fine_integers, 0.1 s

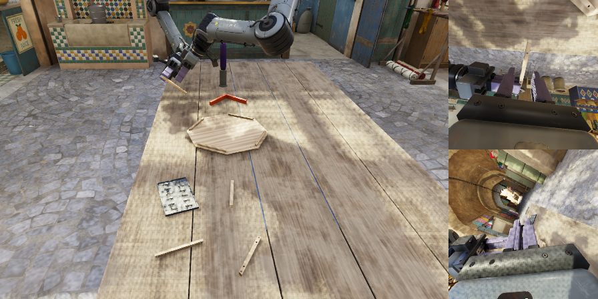R 297 -176 182, 87 50 0, 28 -50 -82, 8. L 268 -107 188, 29 -49 -82, 86 51 -1, 36. Base. Camera 1108 771 595, -67 -51 -54, -61 79 1
29687,-17557,18213,-16869,3754,-12702,849,26784,-10728,18765,12781,22497,-4082,3585,0,0,0

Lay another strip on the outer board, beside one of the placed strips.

29689,-17556,18217,-16868,3754,-12701,0,26938,-10926,18415,12779,22502,-4090,3585,-13,-2,1
